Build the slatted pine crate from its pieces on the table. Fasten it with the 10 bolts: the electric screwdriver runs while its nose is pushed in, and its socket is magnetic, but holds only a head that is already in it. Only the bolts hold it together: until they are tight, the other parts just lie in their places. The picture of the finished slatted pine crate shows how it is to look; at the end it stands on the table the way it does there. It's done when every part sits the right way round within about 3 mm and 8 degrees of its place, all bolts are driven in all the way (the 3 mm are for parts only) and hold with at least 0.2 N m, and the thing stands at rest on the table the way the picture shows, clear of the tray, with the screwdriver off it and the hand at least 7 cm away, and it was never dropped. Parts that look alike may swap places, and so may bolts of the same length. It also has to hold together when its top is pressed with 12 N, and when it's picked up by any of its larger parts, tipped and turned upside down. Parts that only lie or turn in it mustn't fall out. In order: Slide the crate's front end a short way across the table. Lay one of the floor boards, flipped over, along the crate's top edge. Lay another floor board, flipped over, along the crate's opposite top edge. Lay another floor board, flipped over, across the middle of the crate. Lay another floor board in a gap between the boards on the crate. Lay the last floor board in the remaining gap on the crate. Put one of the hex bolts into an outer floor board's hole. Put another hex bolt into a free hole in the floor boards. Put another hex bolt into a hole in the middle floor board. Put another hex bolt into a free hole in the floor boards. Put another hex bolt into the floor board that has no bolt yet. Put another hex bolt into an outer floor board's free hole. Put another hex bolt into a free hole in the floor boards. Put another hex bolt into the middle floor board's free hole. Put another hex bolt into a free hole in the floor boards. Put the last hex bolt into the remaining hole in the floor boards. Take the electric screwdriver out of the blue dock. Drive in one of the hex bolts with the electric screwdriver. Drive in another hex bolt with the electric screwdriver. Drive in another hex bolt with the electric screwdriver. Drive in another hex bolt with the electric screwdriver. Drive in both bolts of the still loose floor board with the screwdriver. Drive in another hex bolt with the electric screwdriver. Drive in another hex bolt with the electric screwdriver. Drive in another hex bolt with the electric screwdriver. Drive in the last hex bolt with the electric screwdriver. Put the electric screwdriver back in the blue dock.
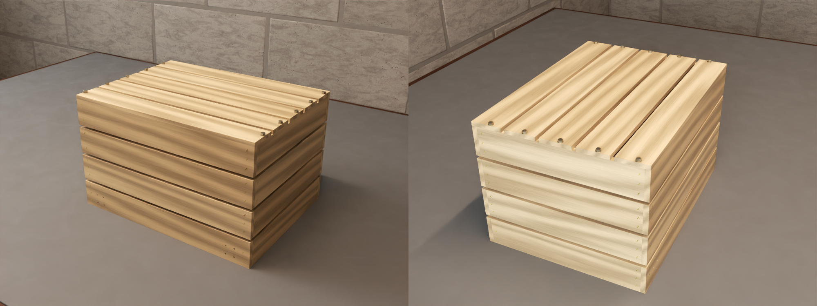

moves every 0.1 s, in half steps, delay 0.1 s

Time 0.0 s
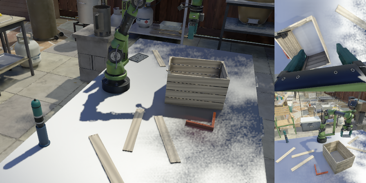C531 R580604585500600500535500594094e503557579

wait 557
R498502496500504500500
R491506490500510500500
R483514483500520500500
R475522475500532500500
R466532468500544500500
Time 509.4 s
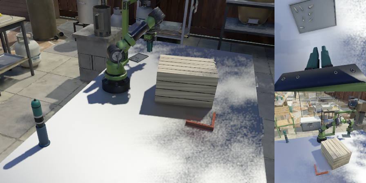C531 R520667676500600499562500579012e529582603

R419536517500508500500
R434538510502506500500
R454536505502506500500e499516522
R472530502
R488522501
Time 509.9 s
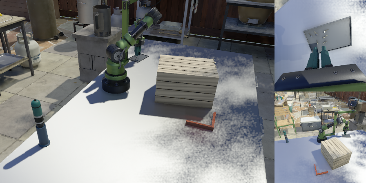C531 R505675678501600500566500575012e527585611

R498514500
hold
hold
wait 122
R500502500
R498508500500504500500
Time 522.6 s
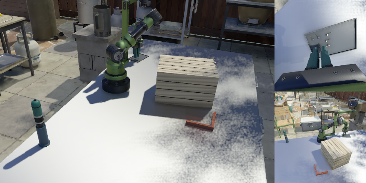C531 R504678678501600500566500575012e527586612

R496516498500508500500
R496520498500508500500
R496520500
R498516500
R498510498
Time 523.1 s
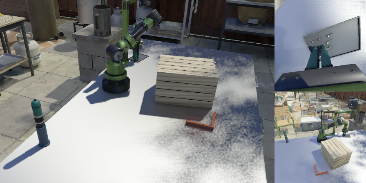C531 R503682678501600500570500572012e528588614

hold
hold
R500502500498502500488
hold
R498502500500500502500
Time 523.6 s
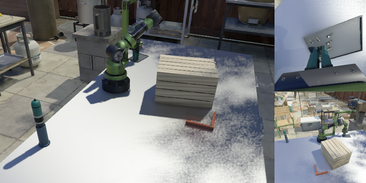C531 R503683678501600499570500571012e527588614

hold
hold
R500502498
hold
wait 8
R500498498
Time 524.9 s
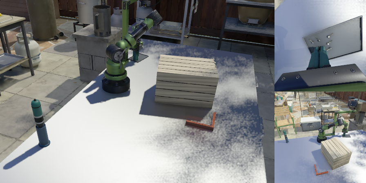C531 R503683678500600500570500571006e528588614

R500494498
R500488500
R500482500
R502478500
R502476500
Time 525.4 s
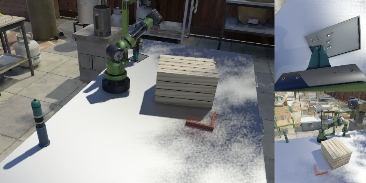C531 R503679677500600499570501571006e527586612

R506478500500502500500
R514478497500508500500e503494488
R530474492500516500500
R551470487500524500500
R573464482500532500500
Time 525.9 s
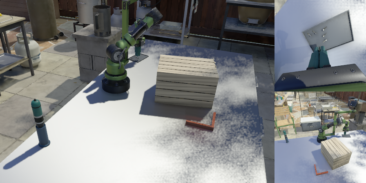C531 R510672676500600500578500563006e528583607

R589462477500538500500e508484456
R591462473500540498500
R586464469498540498500
R586466463498542500500e504488460
R586468455500542500500
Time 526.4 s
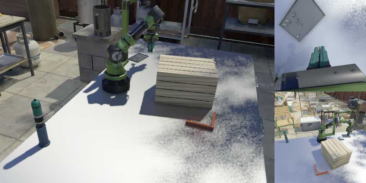C531 R534662669500600499595500530006e529579595

R581466449500542500500
R579464446500540500500e496486458
R577462442500540500500
R575462438498540500500
R573462436498542500500e492488464
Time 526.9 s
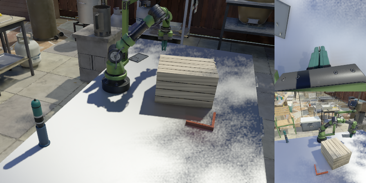C531 R557651652499600500599501488006e528574584

R570464434500540498500
R568466430500540498500
R568464428498540500500e494494470
R566464424498540500500
R560466421500538500500
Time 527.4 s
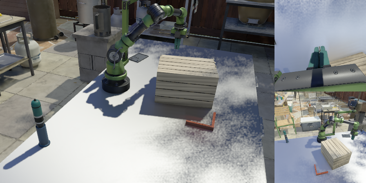C531 R574642635499600500589500455006e526572575

R554466421500538500500
R550468419500538500500
R543468415500540500500e494498472
R539466414500540500500
R537464414498538500500
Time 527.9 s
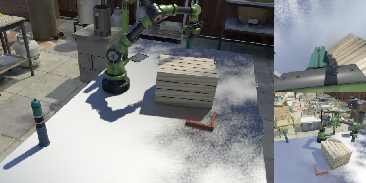C531 R589632610499600500564501423006e524571568

R533466412498538500500
R531472408498538500500
R529480404500538500500
R526488398500538500500e500508468
R524494396500538500500
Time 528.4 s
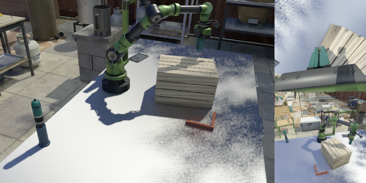C531 R596626587499600500537501407006e523571562

R518498399500540500500
R511500401498540500500
R505502402498538500500
R499508402500536500500
R493516410500534500500e488506463
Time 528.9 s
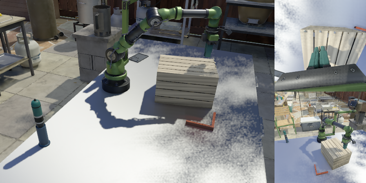C531 R600627560499600500501500400006e522573554

R492522426500530500500
R495526446498520500500
R496526464498512500500
R499520482500506500500
R500512494
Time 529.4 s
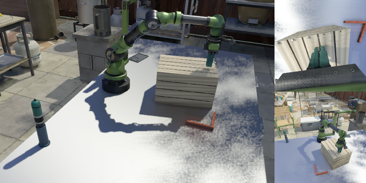C531 R598633547499600500484500401006e521575548

hold
hold
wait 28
R502502502
R502506504
R502510506
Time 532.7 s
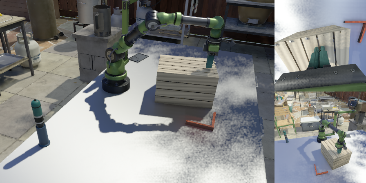C531 R599634547499600500484500401006e521575548

R500510504
R500508502
R500508500
R500508500500500500514
R500504498500500500510
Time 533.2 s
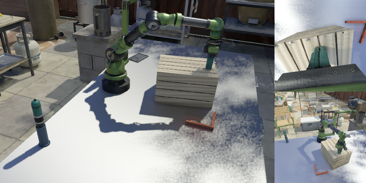C531 R599636548499600500484500401006e521575548

hold
hold
hold
hold
hold
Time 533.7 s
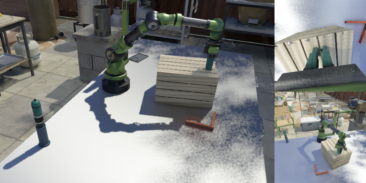C531 R599636547499600500484500401016e521575548

hold
hold
hold
hold
hold
hold
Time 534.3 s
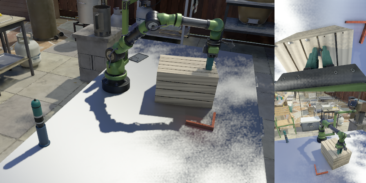C531 R599636548499600500484500401016e521575548

hold
hold
hold
hold
hold
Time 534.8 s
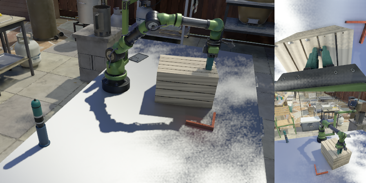C531 R599636548499600500484500401016e521575548

hold
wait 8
R500502500500500500484
hold
hold
hold
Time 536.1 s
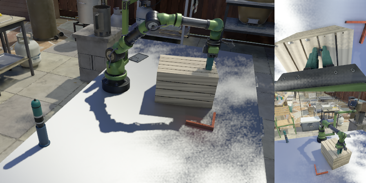C531 R599636548499600500484500401010e521575548

hold
hold
hold
hold
hold
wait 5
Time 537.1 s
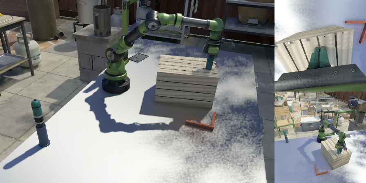C531 R599636548499600500484500401006e521575548

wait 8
R500500502
R500498502
R500494500
R500490500
R500486498
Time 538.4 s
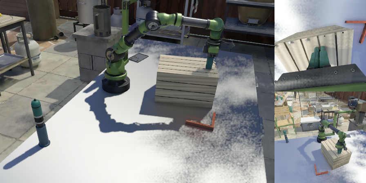C531 R599635548499600500484500401006e521575548

R500482498
R500482498
R500488498
R504494498
R508494494
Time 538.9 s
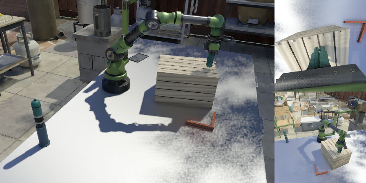C531 R599632547499600500484500401006e522575549

R513494487
R519496483
R525498481
R525498479
R521498483
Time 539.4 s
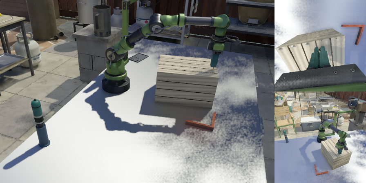C531 R604630543499600501484500401006e528580550

R513500485
R508500492
R504500496
hold
hold
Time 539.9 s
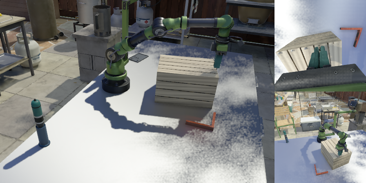C531 R607630541499600500484500401006e530583550

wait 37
R502502500
R502504500
R502506502
R504508502
R502506502
R500504502
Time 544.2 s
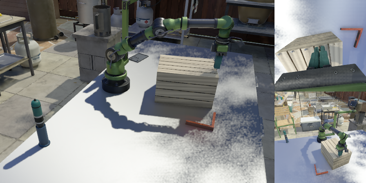C531 R607632541499600500484500401006e531584550

hold
hold
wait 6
R500502500
R502504500
R502506500
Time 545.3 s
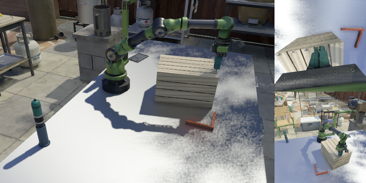C531 R607633541499600500484500401006e531584550

R500508500
R500508500
R500510500
R500512500
hold
R500500500500500500500
hold
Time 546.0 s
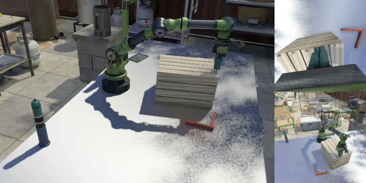C531 R607633541500600500484500401006e531583550

hold
hold
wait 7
R498500500
hold
R500500500
